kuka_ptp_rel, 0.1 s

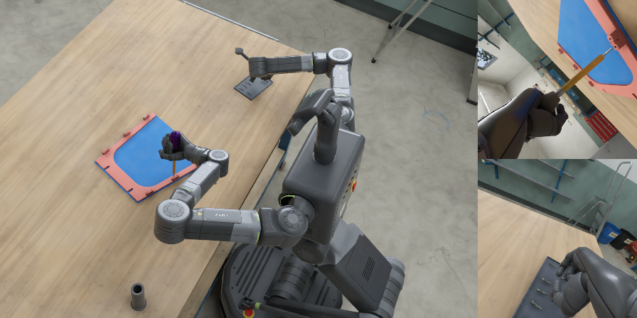R joints 79 74 -80 105 45 -101 137, 465 -514 32, 22 -7 -97, -20 -98 3, 0, tips 17 36 106, 18 58 107, 7 44 74, -10 40 66, -21 39 59. L joints 106 33 -108 127 6 -87 10, 559 114 185, 83 55 -10, -53 83 19, 0, tips 35 -62 103, 20 -36 71, 6 -34 71, -9 -30 67, -21 -28 66. Torso joints 183. Base. Camera -3 1028 1631, 17 -57 -80, -89 -44 12

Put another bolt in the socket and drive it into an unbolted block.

L: PTP_REL {A1 -0.06, A2 0.16, A3 -0.08, A4 0.11, A5 -0.15, A6 0.03, A7 0.03}
